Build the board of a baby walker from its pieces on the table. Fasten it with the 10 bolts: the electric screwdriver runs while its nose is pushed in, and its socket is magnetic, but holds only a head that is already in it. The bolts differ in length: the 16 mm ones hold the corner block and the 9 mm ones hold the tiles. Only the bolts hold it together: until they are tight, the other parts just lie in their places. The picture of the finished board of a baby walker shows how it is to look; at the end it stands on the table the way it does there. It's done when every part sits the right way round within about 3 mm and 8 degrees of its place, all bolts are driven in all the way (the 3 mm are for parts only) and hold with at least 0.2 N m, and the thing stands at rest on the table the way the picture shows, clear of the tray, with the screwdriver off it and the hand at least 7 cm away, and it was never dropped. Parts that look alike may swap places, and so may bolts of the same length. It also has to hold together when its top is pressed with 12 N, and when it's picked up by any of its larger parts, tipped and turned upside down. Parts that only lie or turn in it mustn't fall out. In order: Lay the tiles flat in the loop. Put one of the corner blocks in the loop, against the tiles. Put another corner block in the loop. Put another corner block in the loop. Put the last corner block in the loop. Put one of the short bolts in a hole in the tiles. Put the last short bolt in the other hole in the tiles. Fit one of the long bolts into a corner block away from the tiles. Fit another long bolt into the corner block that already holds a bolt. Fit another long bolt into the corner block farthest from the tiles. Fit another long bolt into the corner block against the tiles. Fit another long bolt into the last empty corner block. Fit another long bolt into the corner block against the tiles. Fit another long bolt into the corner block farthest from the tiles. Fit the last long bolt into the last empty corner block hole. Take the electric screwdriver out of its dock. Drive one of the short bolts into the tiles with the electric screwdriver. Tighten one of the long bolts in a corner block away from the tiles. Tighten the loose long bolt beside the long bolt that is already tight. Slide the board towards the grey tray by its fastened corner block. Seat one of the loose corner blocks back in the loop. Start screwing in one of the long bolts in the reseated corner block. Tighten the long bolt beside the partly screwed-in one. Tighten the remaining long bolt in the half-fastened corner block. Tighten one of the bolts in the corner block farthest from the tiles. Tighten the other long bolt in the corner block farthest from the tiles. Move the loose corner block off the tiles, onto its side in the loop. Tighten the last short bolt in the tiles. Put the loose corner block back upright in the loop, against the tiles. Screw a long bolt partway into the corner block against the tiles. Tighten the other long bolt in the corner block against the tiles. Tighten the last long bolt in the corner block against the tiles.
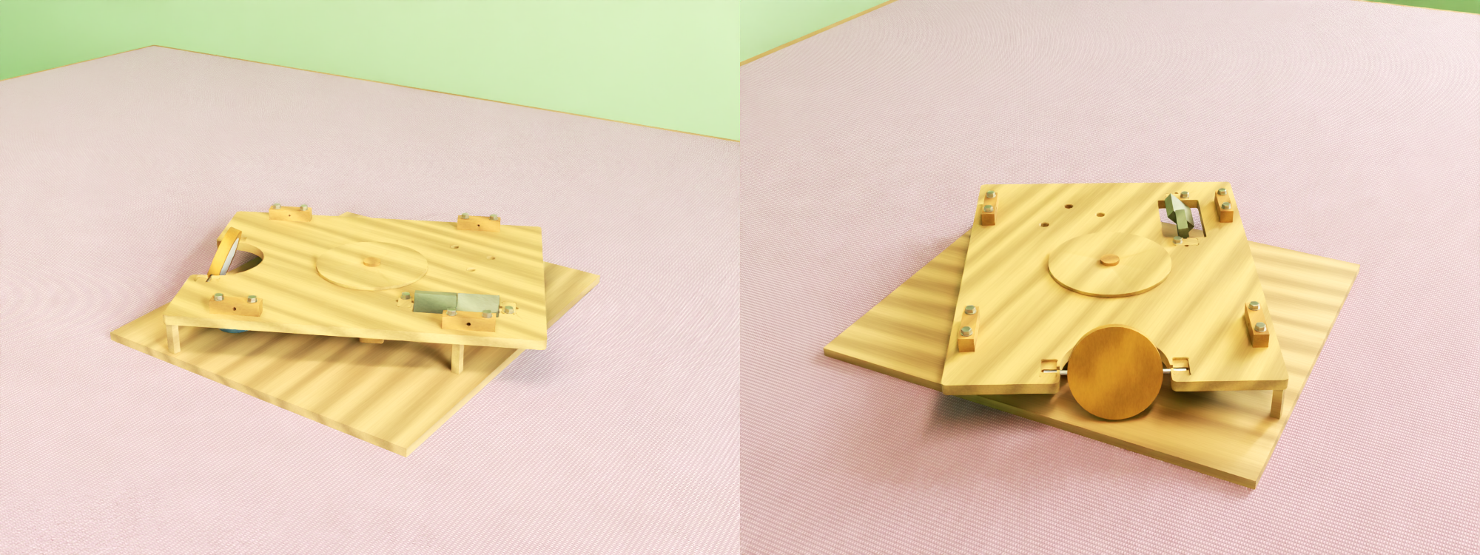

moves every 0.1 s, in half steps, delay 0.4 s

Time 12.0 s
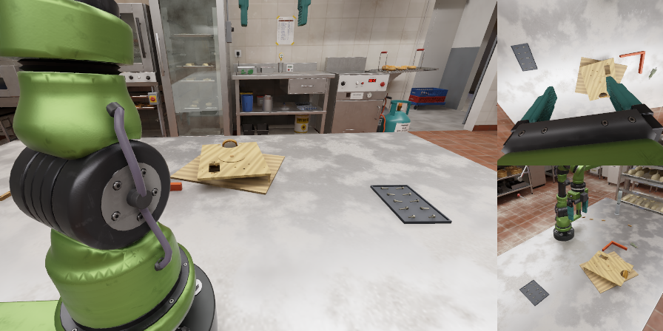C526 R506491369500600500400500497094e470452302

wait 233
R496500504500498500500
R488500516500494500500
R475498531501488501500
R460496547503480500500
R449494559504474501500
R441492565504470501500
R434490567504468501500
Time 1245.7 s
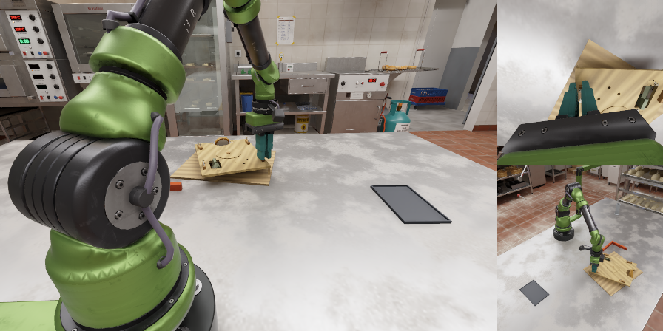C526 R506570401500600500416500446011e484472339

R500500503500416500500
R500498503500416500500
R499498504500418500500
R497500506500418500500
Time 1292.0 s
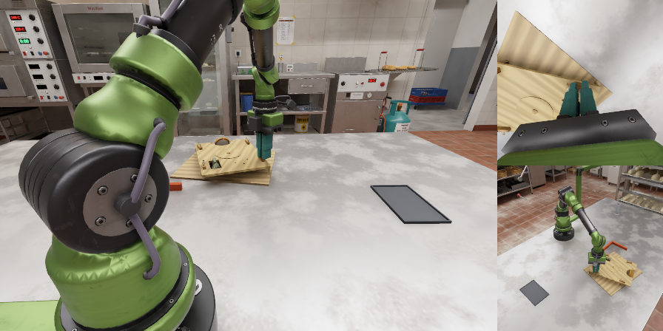C526 R506571403500600500566500425009e495475336

hold
R500500500500508500500
R501500499500522500500
R501500499500540500500
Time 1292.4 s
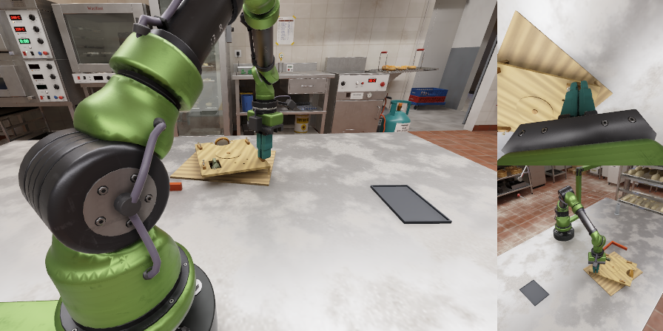C526 R506571403500600500566500425006e495475336

R503500497500560500500
R501500496500574500500
R501500496500578500500
R501500496500578500500
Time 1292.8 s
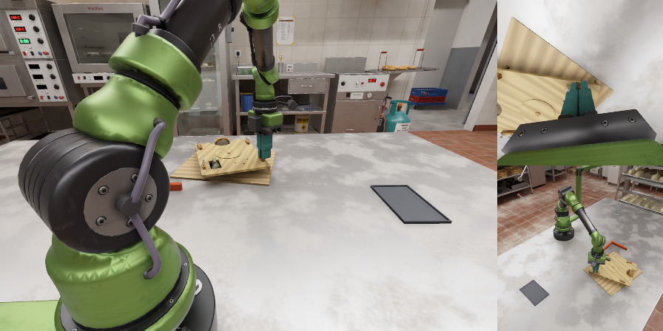C526 R506571403500600500557500418006e495475336

R501500496500576500500
R501500496500576500500
R500500497499578499500
R500500497499578499500
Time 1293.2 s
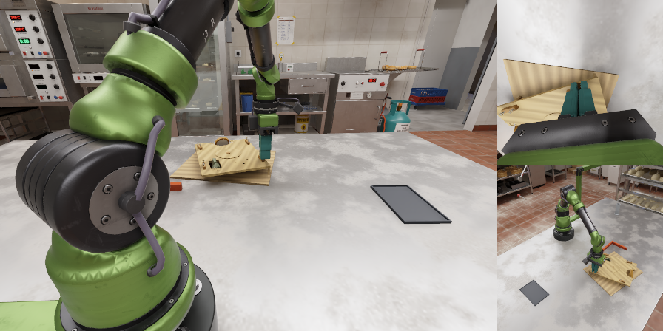C526 R506571402500600500507500400006e492474337

R497500497501578499500
R497500497501578499500
R496500499500578500500
R496500499500576500500
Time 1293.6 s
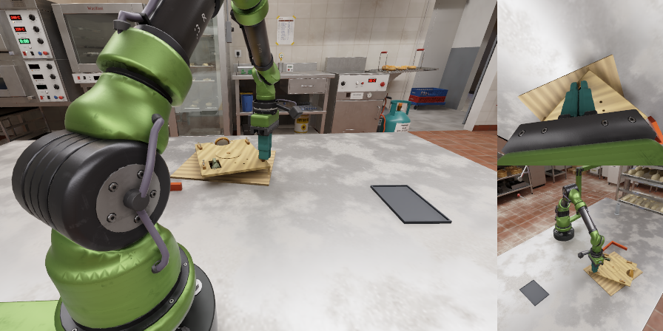C526 R506571402500600500452500412006e488473338

R497500500500576500500
R497502500500578500500
R497502500500578500500
R497502500501578499500
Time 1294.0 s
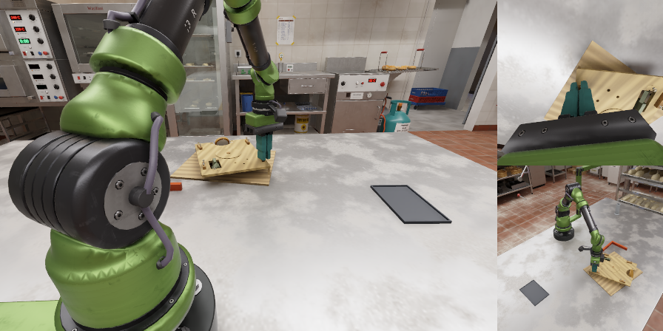C526 R505571401501600500412500452006e484472339

R496502502501578499500
R496502502500578500500
R497502503501576501500
R497502503500576500500
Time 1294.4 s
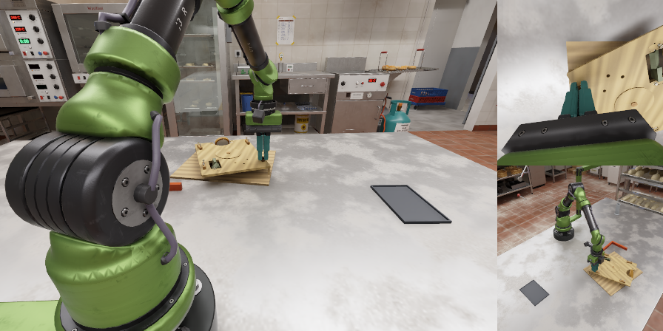C526 R504571401500600499400501507006e480472340

R497502503501578499500
R497502503501578499500
R499500504500578500500
R499500504500578500500
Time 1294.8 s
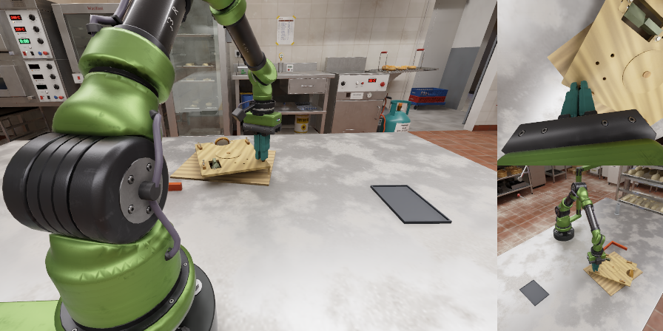C526 R504571401500600500420500560006e476472342

R499500504501578499500
R500500503501570499500
R500500503501554501500
R500500503501536501505
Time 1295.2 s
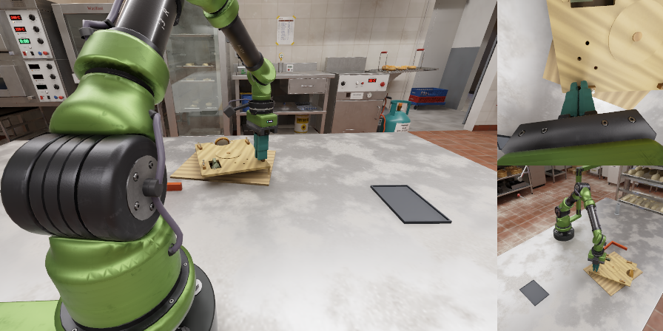C526 R503571402500600499466501594006e471473344

hold
R500500500501504499500
hold
R500500500500500500500
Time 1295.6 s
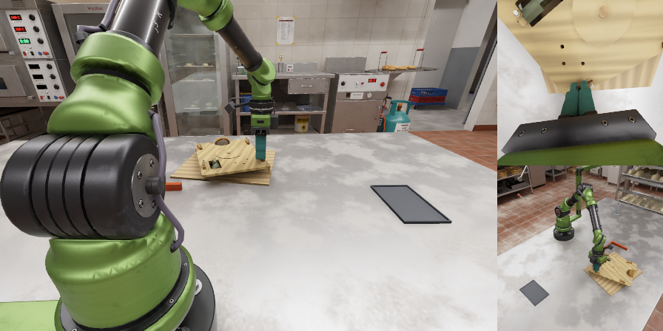C526 R503571402500600500512500599006e468474345

hold
R500500500500492500500
R500500500500478500500
R500500497500458500500
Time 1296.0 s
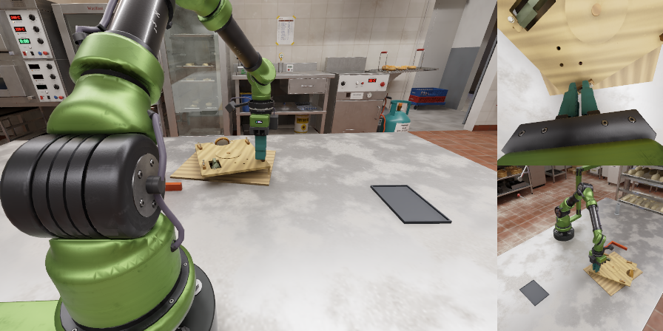C526 R503571402500600500516500599011e467474345

R501500496500440500500
R501500496500428500500
R501500496499422499500
R500498497499422499500
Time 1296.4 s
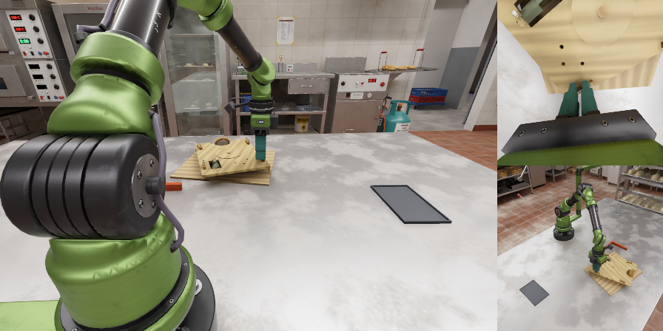C526 R503571402500600500505500600011e468474345

R501500499500422500500
R504500498500422500500
R504500496500422500500
R503500497500424500500
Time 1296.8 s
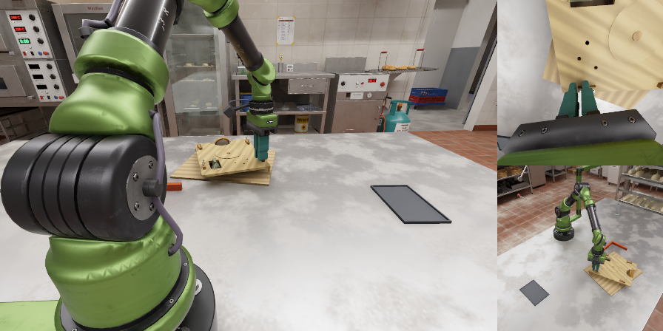C526 R503571402500600500453501588011e471473343

R504500498500424500500
R503500500500422500500
R503500500500422500500
R503500500499422499500
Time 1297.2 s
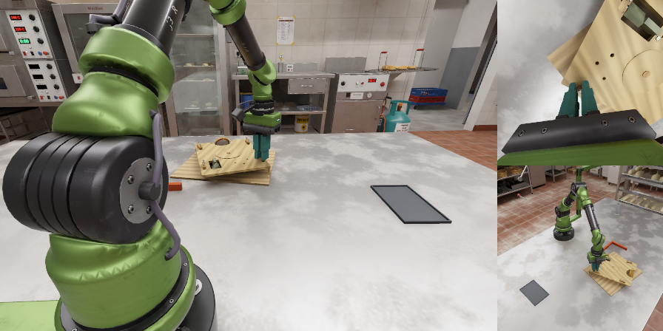C526 R504571401501600500413500549011e476472341

R504500501499424499500
R504502501500424500500
R504500501500422500500
R504500501500422500500
